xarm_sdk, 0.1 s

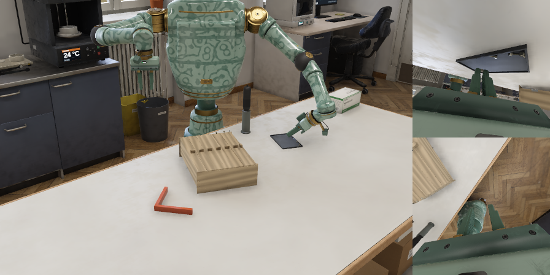R 473 -251 292, 0 0 -100, 0 -100 0, 32. L 382 380 34, -36 -63 -69, 87 -50 0, 6. Base. Camera 2195 -17 834, -91 1 -41, 1 100 0
right.set_servo_cartesian([472.6, -250.6, 292.2, 180.0, 0.1, 0.2])
right.set_gripper_position(246)
left.set_servo_cartesian([382.2, 380.1, 34.4, -179.7, 46.4, 60.4])
left.set_gripper_position(47)
base.move(0.0, 0.0, 0.0)

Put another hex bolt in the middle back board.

right.set_servo_cartesian([472.4, -250.8, 292.2, 180.0, 0.1, 0.2])
left.set_servo_cartesian([386.7, 365.3, 65.2, -178.1, 44.5, 59.1])
left.set_gripper_position(2)
base.move(-0.1, 0.0, 0.0)
